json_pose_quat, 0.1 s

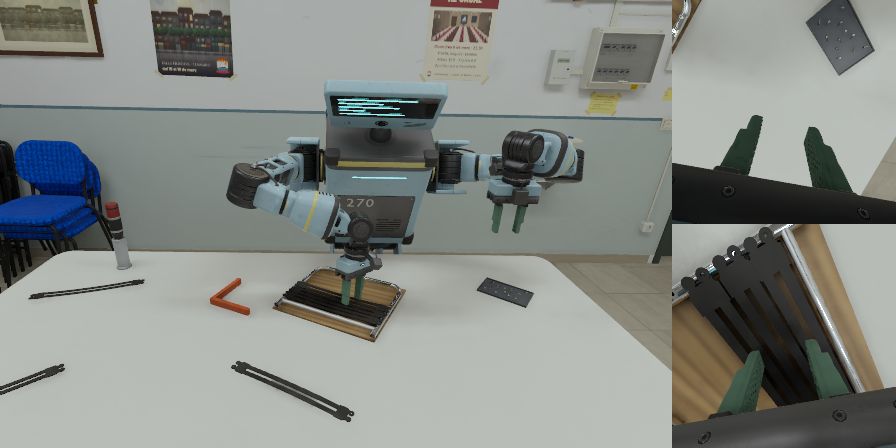R 426 -89 50, 11 -6 -99, 72 -69 12, 44. L 441 298 274, 0 0 -100, -1 100 0, 44. Base. Camera 1350 -160 654, -92 2 -38, 1 100 2
{"right": {"position": [0.426, -0.089, 0.050], "rotation": [0.050, 0.918, 0.393, 0.039], "gripper": 0.044}, "left": {"position": [0.441, 0.298, 0.274], "rotation": [0.000, -0.003, 1.000, -0.002], "gripper": 0.044}, "base": [0.000, 0.000, 0.000]}

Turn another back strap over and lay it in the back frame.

{"right": {"position": [0.450, -0.117, 0.056], "rotation": [0.036, 0.968, 0.246, 0.041]}}
